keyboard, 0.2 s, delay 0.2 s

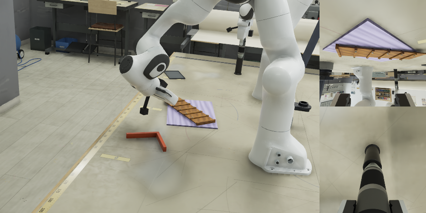R 541 500 2387, 0 100 0, 39 0 92, 37. L 58 578 1531, 55 64 54, -70 -1 72, 50. Camera 701, 3 37 93, 100 -7 0

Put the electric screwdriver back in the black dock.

R> a1 f1 x37
